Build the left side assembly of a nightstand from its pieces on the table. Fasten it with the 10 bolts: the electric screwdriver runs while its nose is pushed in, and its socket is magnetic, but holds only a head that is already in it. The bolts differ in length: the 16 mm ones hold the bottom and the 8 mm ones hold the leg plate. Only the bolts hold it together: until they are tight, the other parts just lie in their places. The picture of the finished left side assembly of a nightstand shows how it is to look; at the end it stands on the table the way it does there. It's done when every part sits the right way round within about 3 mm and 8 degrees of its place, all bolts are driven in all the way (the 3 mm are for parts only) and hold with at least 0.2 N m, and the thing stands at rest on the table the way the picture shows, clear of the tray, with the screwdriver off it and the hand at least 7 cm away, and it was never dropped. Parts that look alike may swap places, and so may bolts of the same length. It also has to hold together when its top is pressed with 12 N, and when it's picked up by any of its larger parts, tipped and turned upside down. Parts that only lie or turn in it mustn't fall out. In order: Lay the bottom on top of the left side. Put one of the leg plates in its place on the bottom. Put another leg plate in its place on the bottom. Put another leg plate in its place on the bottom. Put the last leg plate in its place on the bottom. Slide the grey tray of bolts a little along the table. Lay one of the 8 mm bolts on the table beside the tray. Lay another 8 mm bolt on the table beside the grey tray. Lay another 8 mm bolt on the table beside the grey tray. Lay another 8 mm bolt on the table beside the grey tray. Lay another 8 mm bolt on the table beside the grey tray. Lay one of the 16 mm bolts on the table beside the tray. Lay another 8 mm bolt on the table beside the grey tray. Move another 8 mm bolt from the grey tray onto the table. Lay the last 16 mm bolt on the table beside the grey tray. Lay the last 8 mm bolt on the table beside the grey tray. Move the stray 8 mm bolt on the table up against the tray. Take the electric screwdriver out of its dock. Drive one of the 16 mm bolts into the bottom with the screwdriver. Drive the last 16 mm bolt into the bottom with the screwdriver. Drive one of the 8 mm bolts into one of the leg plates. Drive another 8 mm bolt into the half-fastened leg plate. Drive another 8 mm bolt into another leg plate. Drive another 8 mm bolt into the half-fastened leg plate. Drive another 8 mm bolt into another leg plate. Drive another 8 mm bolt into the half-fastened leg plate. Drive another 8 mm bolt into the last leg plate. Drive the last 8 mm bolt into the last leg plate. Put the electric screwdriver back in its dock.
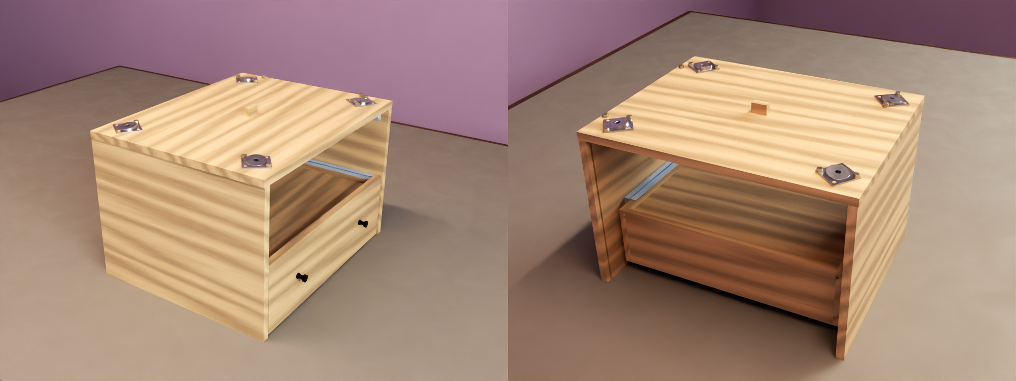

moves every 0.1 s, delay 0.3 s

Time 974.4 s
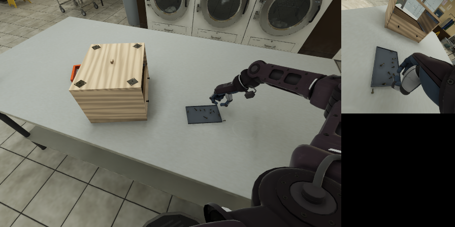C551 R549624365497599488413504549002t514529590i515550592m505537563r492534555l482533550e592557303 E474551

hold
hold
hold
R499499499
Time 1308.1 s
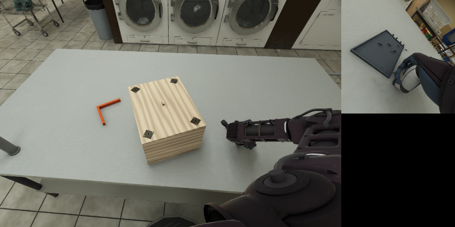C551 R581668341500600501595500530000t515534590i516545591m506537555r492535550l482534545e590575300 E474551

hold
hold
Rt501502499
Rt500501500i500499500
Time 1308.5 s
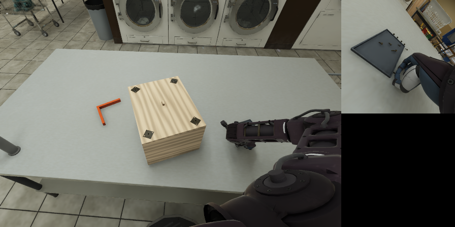C551 R581669341500600501595500530000t515534590i516545591m506537555r492535550l482534545e590575300 E474551

Rt500499500i500501500
Rt500497500i500503500
hold
Rm500500501r500500501l500500501
Rt499499500i499501500m500499504r500499502l500500502
Ri499501500m500500505r500498503l500500502
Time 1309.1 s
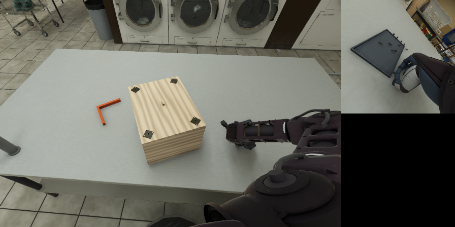C551 R581669341500600501595500530000t515533590i516546591m506537555r492535550l482534545e590575300 E474551

Rm500500505l500499503
Rm500500502r500500504l500499503
Rm499500502
Rl501499502
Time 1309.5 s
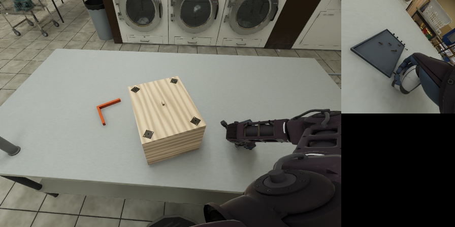C551 R581669341500600501595500530000t515531590i516548591m506537559r492534552l482534546e590575300 E474551

Rm500500501
hold
hold
hold
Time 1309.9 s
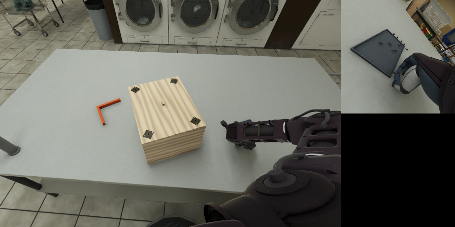C551 R581669341500600501595500530000t515531590i515548592m505537562r492533555l483533550e590575300 E474551

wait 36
Rt500499500i500501500
R499495499
R500490501t500498500i500502500
R503489512500497500500i500501500
R506492525500493500500
R509495538501490500500
R510497544501489500500
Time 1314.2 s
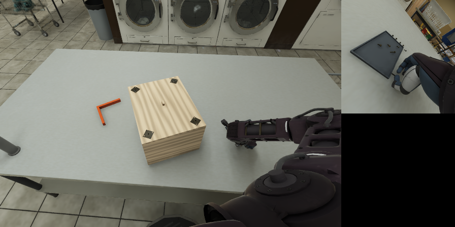C551 R581667341500600501595500530001t515529590i515550592m505537562r492533556l483533550e590574300 E474551

R508500539500491500500
R504504527500494500500
R501504514501496500500
hold
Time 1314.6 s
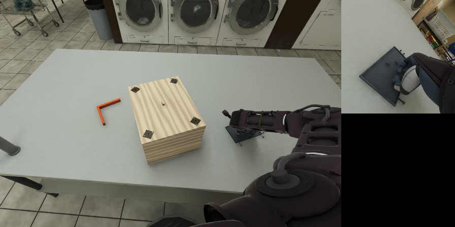C551 R585665357500600501590500543002t514529590i515550592m505537562r492533556l483533550e588574302 E474551

hold
hold
hold
hold
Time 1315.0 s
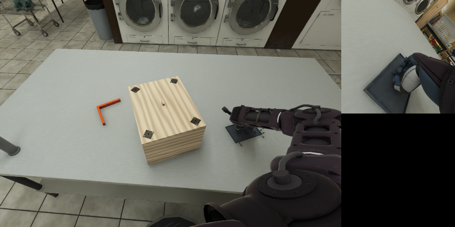C551 R586666363500600501588500547002t514529590i515550592m505537562r492533556l483533550e585577304 E474551

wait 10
R499499501
R497500504500501500500
R496500505
R497500504500501499500
R498500502500501499500
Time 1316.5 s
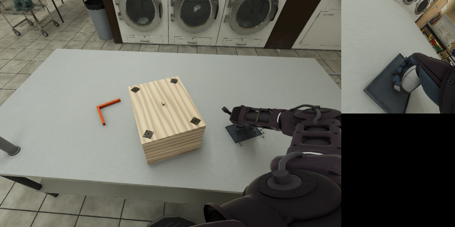C551 R586666363500600501588500547002t514529590i515550592m505537562r492533556l483533550e585577304 E474551

hold
R499501499
R499503499
R500503499
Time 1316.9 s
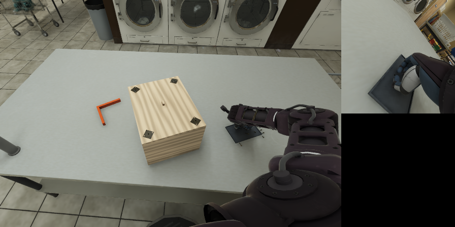C551 R585667365500600501589499546002t514529590i515550592m505537562r492533556l483533550e584578305 E474551

R500502499
R499502499
R499502500
R499502500
